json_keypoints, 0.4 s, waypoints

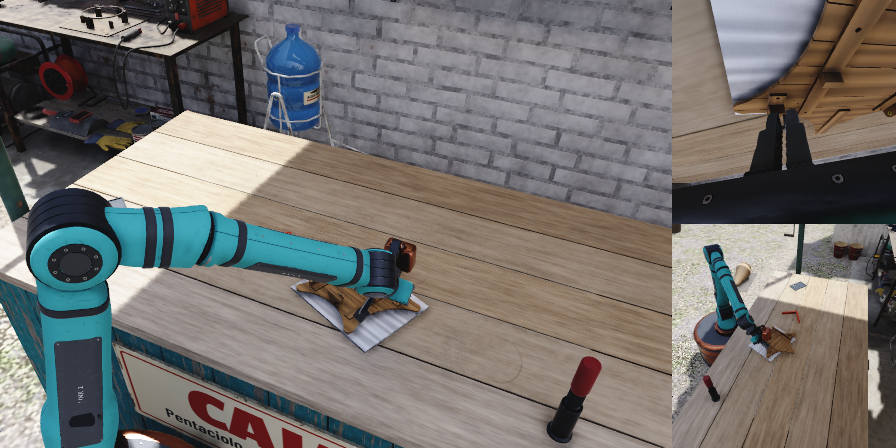R 640 -429 818, 61 -4 -79, 7 100 0, 6. Base. Camera -267 -667 1732, 73 32 -61, 41 -91 2
{"arm": {"points": [566.7, -424.1, 913.2, 638.7, -442.1, 818.1, 640.5, -416.0, 818.0]}, "base": [0.0, 0.0, 0.000]}

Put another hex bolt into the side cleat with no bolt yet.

{"arm": {"points": [565.5, -429.3, 896.6, 638.7, -445.9, 802.5, 640.3, -425.9, 802.3]}}
